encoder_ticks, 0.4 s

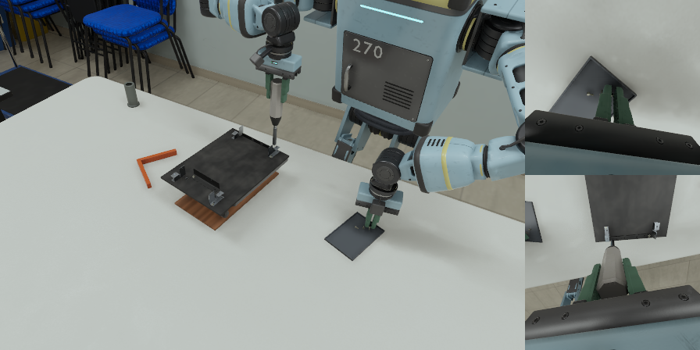R joints 100 47 -82 128 -89 96 71, 351 -178 283, -1 0 -100, 18 -98 0, 33. L joints 88 38 -116 110 -117 62 -77, 357 177 22, 1 0 -100, -35 94 0, 6. Torso joints 491. Base. Camera 1107 372 826, -59 -46 -67, -63 77 3
3180,2582,1121,3507,1038,3140,2855,33,3054,2481,723,3301,717,2755,1169,6,491,0,0,2048

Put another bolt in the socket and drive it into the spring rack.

3180,2582,1120,3506,1039,3140,2855,1,3099,2474,670,3280,752,2707,861,0,492,0,0,2048
